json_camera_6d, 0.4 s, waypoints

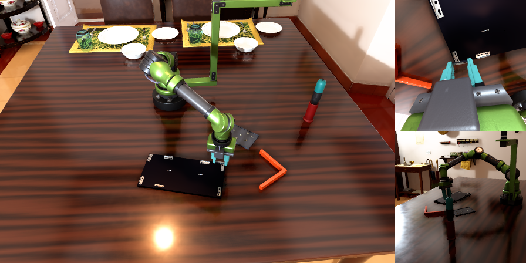R 88 106 1047, 4 61 79, -97 -17 18, 34. Camera 865, 0 -71 -70
{"arm": {"position": [0.088, 0.106, 1.047], "rotation": [-0.248, 0.771, -0.586, -0.968, -0.174, 0.181], "gripper": 0.034}}

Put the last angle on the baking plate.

{"arm": {"position": [0.031, 0.160, 0.993], "rotation": [-0.194, 0.803, -0.563, -0.980, -0.136, 0.144], "gripper": 0.022}}
